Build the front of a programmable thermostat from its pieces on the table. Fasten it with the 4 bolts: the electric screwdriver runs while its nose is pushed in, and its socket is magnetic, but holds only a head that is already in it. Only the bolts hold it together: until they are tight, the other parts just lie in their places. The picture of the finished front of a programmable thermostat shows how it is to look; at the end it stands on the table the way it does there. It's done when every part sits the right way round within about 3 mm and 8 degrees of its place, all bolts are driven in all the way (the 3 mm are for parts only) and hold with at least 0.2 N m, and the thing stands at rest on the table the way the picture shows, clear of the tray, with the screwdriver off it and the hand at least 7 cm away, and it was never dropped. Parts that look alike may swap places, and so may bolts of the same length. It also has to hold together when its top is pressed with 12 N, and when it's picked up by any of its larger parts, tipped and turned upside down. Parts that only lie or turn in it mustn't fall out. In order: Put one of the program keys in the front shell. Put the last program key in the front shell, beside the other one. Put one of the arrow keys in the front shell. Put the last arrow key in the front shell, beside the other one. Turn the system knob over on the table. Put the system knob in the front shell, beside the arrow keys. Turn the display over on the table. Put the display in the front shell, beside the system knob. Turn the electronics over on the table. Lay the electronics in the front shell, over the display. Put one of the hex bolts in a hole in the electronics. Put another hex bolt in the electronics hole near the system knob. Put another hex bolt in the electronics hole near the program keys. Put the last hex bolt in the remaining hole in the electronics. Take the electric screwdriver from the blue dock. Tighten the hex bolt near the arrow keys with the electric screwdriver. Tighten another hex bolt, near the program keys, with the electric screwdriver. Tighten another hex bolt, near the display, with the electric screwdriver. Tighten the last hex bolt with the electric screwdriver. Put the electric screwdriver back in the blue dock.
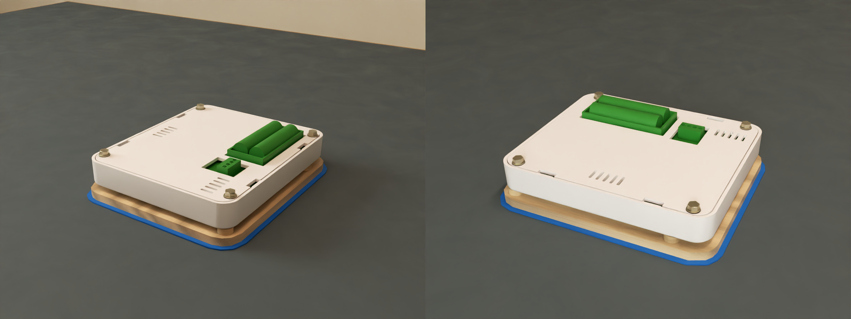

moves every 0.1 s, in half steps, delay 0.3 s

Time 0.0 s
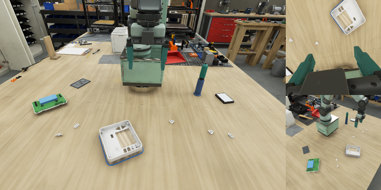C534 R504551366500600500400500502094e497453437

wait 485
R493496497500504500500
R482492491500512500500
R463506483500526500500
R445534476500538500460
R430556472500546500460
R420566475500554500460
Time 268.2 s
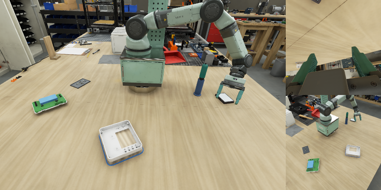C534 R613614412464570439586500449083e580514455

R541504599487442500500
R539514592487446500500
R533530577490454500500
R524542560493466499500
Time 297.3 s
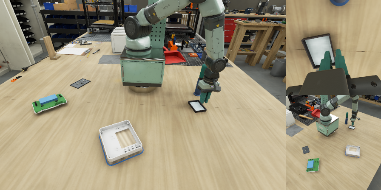C534 R588626420501600500598499521013e554492422

R499516502
R500510500
hold
hold
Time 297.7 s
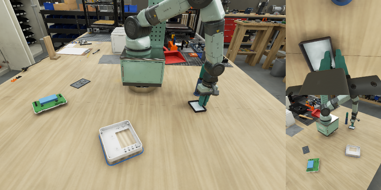C534 R588631420500600501598499521013e556496421

R500500500500500500487
hold
hold
hold
R500498500
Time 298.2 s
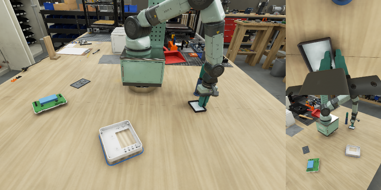C534 R588632420500600501598499521013e557497421

R500488500
R500472500
R500466500
R500468500
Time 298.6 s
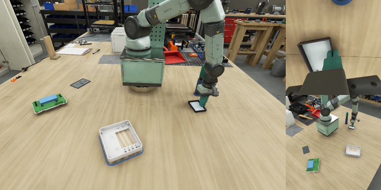C534 R588631420500600501598499521002e557497421

R500480500
hold
hold
R500498500
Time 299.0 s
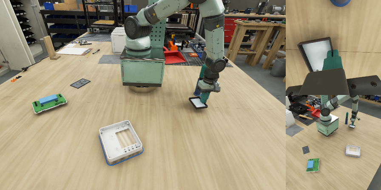C534 R588625420501600501598499521002e554492422

hold
hold
hold
hold
hold
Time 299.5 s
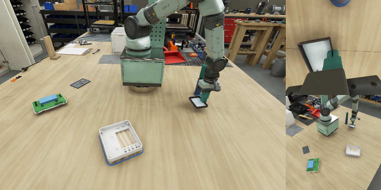C534 R588624420500600501598499521002e553491421

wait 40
R497494500500502500500
R491476498500506500500
R478462490500516500500
R455462479500534500500
R434472473500548500500
R426484471500554500500
R424494470500556500500
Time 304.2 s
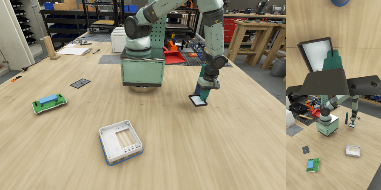C534 R586620420501600501599499516002e550487422

R423500469500556500500
R423500469500556503500
R423500469500556503500
R424500470500556500500
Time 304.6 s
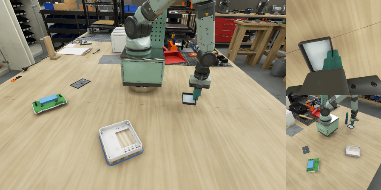C534 R573616414501600501599499483002e543481421

R424500467500556500500
R422500463500556500500
R422498460500556500500
R423498462502556501500
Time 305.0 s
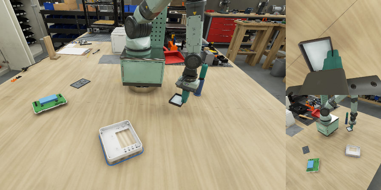C534 R555616407501600500580499440002e536478418

R427498457500556503500
R428500455499556502500
R426502451500556500500
R425502450500554500500
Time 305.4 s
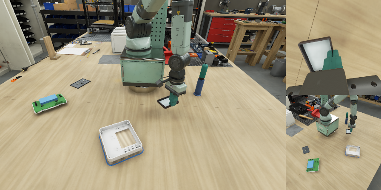C534 R538616399501600500549500413002e526477412

R425500450500556500500
R426498448500556500500
R427500444500556500500
R425502443502556501500
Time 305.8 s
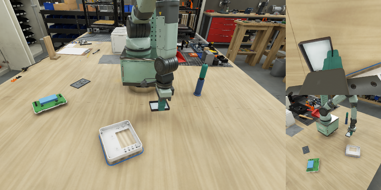C534 R522616389501600500510500401002e513478407

R425502440502558501500
R428498440500556500500e462514487
R423498436500556500500
R422502438500556500500
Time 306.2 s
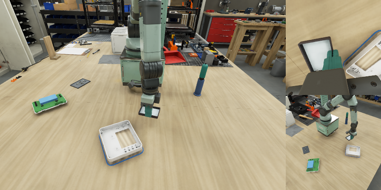C534 R509616379501600500474500404002e501480403

R425504440499554502500
R430508444499554502500
R439518448500548500500
R452530461500536500500
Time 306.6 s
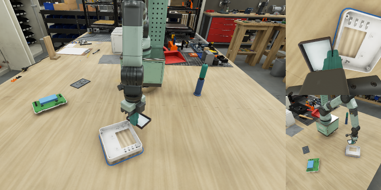C534 R491616364501600501433501426002e492484399

R473538479500520500500
R494534495
R500520500
hold
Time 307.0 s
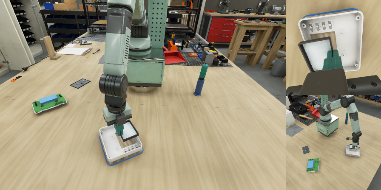C534 R478620354501600501412501453002e487491395

hold
R500500500
hold
hold
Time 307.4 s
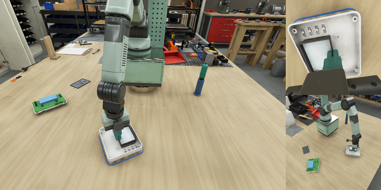C534 R477624353501600501410501455002e486495393

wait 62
R500504497496500502500
R500506497495500503500
R500508497
R498508499
R500508500
R502506501
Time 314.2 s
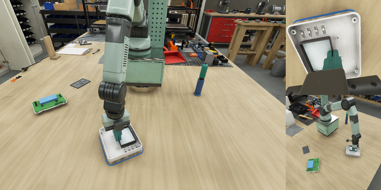C534 R477625353499600498411499455002e487495392

hold
R500500503
R500500503
R500500503
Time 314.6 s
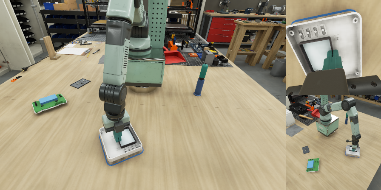C534 R477627353499600498411499455002e487496392

R500502503
R500504500503500500500
R500506500504500498500
R498506499
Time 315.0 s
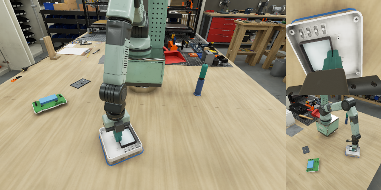C534 R477627353499600498411498455002e487496392

hold
R500502497
hold
R501502498
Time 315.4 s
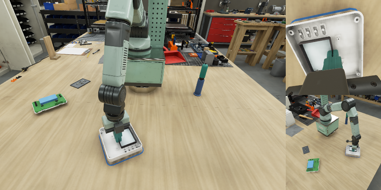C534 R477627353500600500410500455002e486497391

R501502498500500500500
R500502500
R500502500503500500500
R500504500
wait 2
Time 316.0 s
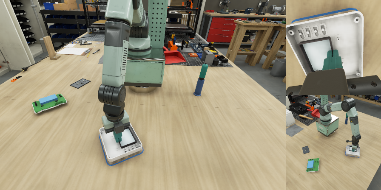C534 R477627353501600501410501455002e486497391

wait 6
R501504498500500500515
R501502498500500500509
hold
hold
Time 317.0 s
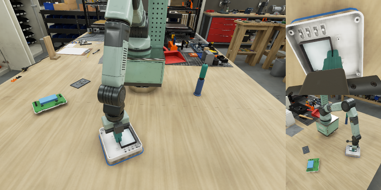C534 R477628353501600501410501455002e486498391

hold
hold
hold
hold
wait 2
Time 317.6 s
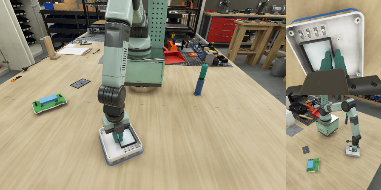C534 R477628353501600501410501455011e486498391

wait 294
R499494502
R499474502
R493456499502502501500
R476446504503508505500
R453452511505516509523
R421472522509528515500
R400494533512536517500
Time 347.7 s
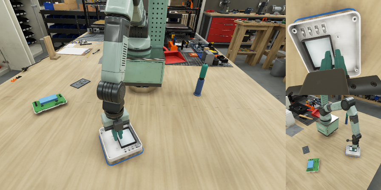C534 R476623353501600502410501456011e486494393

R389500539512538520500
R389496542512538523500
R391494546513540526500e507526485
R393494547510538526500
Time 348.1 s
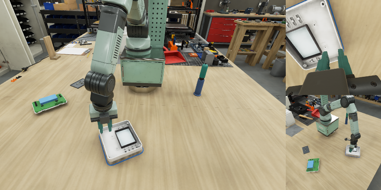C534 R461617357492599508404495473030e486491395

R393494547510536526500
R393494550509536527500
R398492554509536530500
R398490560509534530500
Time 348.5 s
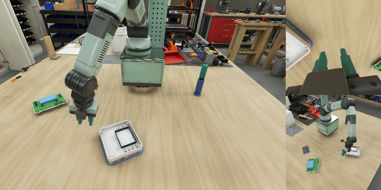C534 R438616367479596520402479500034e486496392

R402492562508534532500
R402492565508534535500
R403494566508532537500e496568479
R403494566507532539500
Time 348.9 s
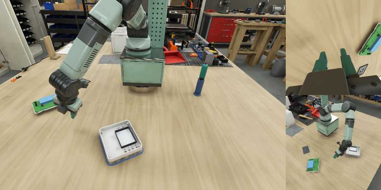C534 R416614378468588534411459522034e484504389

R406494566506530541500
R410502564506528541500
R428520555505522532500
R450536537504516524500
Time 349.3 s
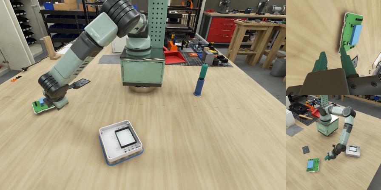C534 R396613392456576548433437539034e482517385

R475542518502508514500
R493540505
R500522500
hold
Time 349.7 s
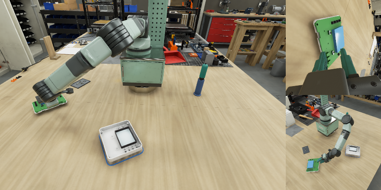C534 R380616403449563559457422546034e477534383

R500502500
hold
hold
hold
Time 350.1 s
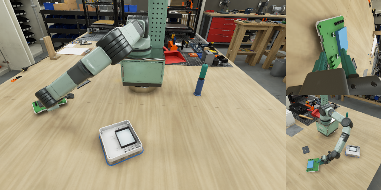C534 R379621404448561559460421546034e476539383

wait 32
R500504500
R496518502500502500500
R492528504
R489528507
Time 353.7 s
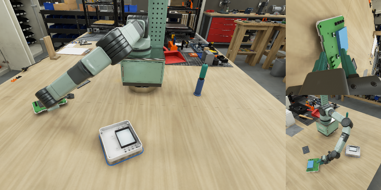C534 R379622404448561559459421546034e476539383

R491518508
R490510510500502500500
R488500508
R491494508500500500500
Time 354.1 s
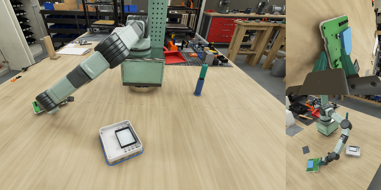C534 R378627405448561560460421546034e474543384

R495488506
R496480505
R496472505
R495468506
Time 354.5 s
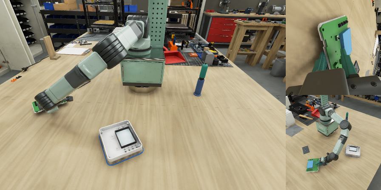C534 R376627407449561560460421547034e471544385

R491466508
R488464508
R487464513e500480500
R487466513
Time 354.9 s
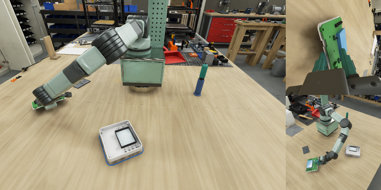C534 R375621408449561560460421547034e472539384

R490474510
R493486505
hold
hold
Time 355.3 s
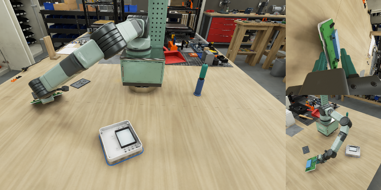C534 R372614411449561560460421547034e471535384

R500500500500500500466
hold
hold
hold
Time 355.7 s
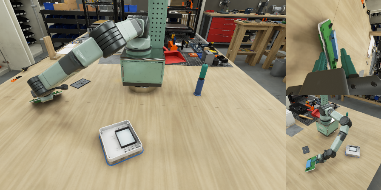C534 R372613411449561560460421547034e471533385

hold
hold
hold
hold
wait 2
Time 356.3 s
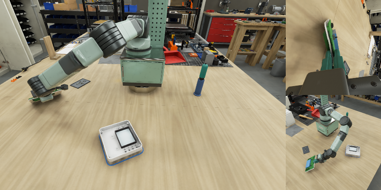C534 R372613411449561560460421547007e471533385

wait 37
R500492500
R500472500
R500452500497500498500
R504440498491500493500
R507444498486500486500
R508458499481500482500
R510472500479500481500
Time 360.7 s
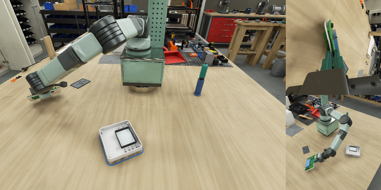C534 R372608411449563559459422548007e471528385

R511482499477502481500
R511488499477502481500
R508490499479500481500
R508492499479500481500
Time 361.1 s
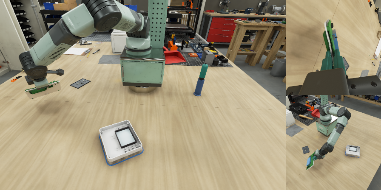C534 R373599410458576549450435558007e466509391

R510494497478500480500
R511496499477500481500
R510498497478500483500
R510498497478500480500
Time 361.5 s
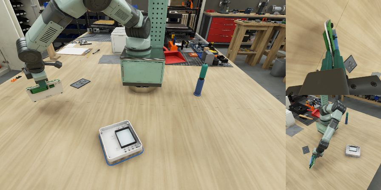C534 R376597410470589535442454567007e458496400

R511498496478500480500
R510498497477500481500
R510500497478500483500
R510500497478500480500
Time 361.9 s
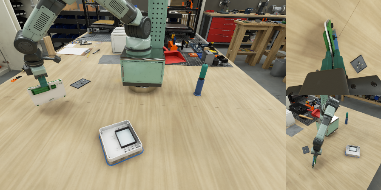C534 R378597409484597519437475574007e449488411

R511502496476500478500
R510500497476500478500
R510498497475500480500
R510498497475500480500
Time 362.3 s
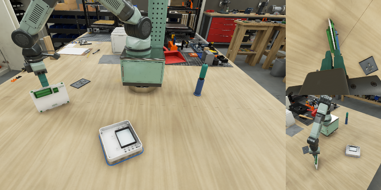C534 R380597409498600503435496576008e441484421

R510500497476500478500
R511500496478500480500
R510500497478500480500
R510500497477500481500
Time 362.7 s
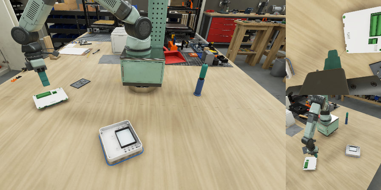C534 R382596408512598485436519575000e433483432

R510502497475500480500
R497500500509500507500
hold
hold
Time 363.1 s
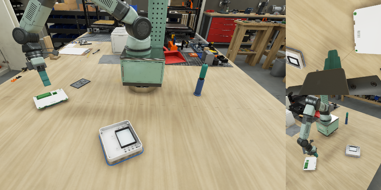C534 R384596407526592469440540569000e426486440

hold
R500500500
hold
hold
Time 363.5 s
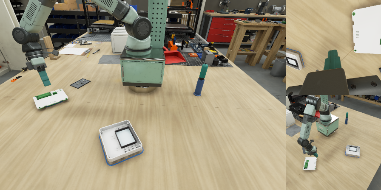C534 R384596408523593473439536571000e427485438

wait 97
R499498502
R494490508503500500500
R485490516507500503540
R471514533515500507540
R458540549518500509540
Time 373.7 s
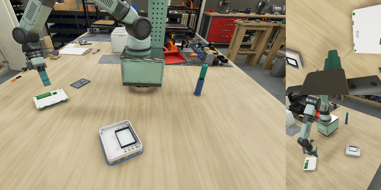C534 R384596408523594473439535571000e427485438

R447556560520500513530
R440560562522500517500
R434560563521498519500
R437556557518498519500
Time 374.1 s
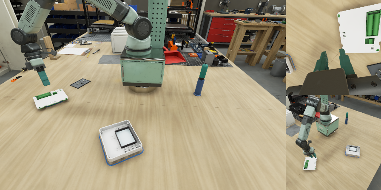C534 R377600416518597483438525574036e426487437

R444554547513500518500
R459546532509500515500
R475542516
R491534505
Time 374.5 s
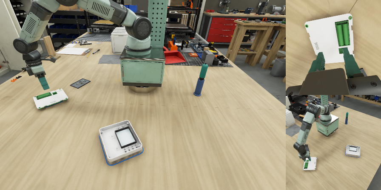C534 R363613428506600497435506576045e421497435

R498518499
hold
R501500498
hold
